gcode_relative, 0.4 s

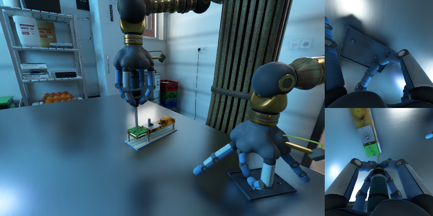R 711 45 203, 0 0 -100, 77 63 0, 24, tips 0 -21 178, 21 0 178, 0 23 178, -23 -1 178. L 539 394 19, 0 0 -100, 65 76 0, 8, tips 0 14 163, 146 0 158, 0 -13 163, -146 0 157. Base. Camera 945 519 345, -57 -76 -32, -80 60 1

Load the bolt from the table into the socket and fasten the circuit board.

T1 G91 G1 X-0.3 Y-0.5 Z-13.6 A0.0 B0.0 C0.0 S10.0
T1 M100 (thumb) 0.0 0.0 -0.1
